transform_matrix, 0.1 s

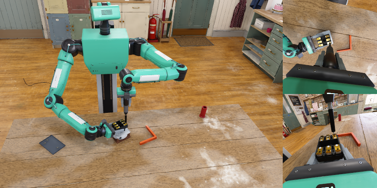R 522 57 83, -43 87 -25, 90 44 0, 66. L 524 101 278, -1 0 -100, 0 100 0, 34. Base. Camera 1636 -33 1166, -80 16 -58, 16 98 5
right matrix: -0.111 0.897 -0.427 0.522 0.227 0.441 0.868 0.057 0.968 0.000 -0.252 0.083; gripper: 0.066
left matrix: -1.000 -0.001 -0.011 0.524 -0.001 1.000 0.002 0.101 0.011 0.002 -1.000 0.278; gripper: 0.034
base: 0.000 0.000 0.000

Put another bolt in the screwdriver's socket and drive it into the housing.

right matrix: -0.116 0.897 -0.426 0.522 0.235 0.441 0.866 0.057 0.965 0.000 -0.262 0.084; gripper: 0.056
left matrix: -1.000 -0.001 -0.010 0.524 -0.001 1.000 0.004 0.101 0.010 0.004 -1.000 0.279; gripper: 0.025
